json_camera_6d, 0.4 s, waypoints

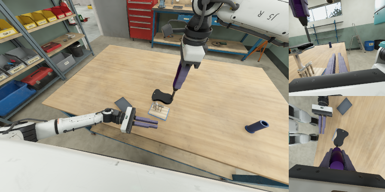R 145 -60 416, 0 61 79, 18 -78 61, 36. L 57 149 501, 98 17 -7, -17 78 -60, 11. Base. Head 10 52. Camera 585, 0 -62 -79
{"right": {"position": [0.145, -0.060, 0.416], "rotation": [-0.984, -0.139, 0.107, 0.175, -0.776, 0.605], "gripper": 0.036}, "left": {"position": [0.057, 0.149, 0.501], "rotation": [0.052, -0.605, -0.794, -0.175, 0.778, -0.604], "gripper": 0.011}, "base": [0.000, 0.000, 0.000], "head": [0.175, 0.909]}

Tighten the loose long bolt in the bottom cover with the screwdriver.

{"right": {"position": [0.147, -0.054, 0.424], "rotation": [-0.984, -0.137, 0.116, 0.179, -0.777, 0.603], "gripper": 0.027}, "left": {"position": [0.058, 0.149, 0.501], "rotation": [0.053, -0.606, -0.794, -0.175, 0.777, -0.605], "gripper": 0.011}, "base": [0.000, 0.000, 0.000], "head": [0.173, 0.908]}
